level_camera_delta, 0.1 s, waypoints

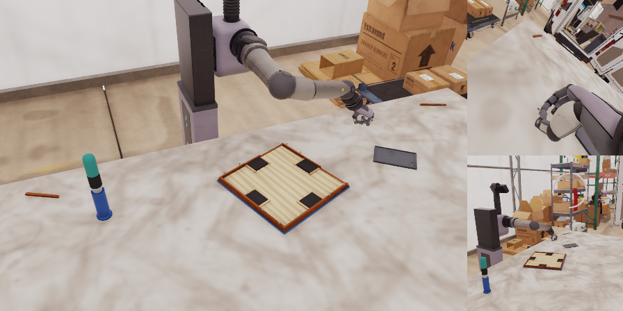R 498 887 1347, -1 99 16, 100 2 -6, 0, tips 15 34 90, 16 45 91, 5 37 56, -8 35 50. Base. Camera 914, 0 61 79, 100 0 0

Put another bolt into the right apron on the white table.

R495499539497492498501t500502499i500499499m500500501r500500501 B500500500
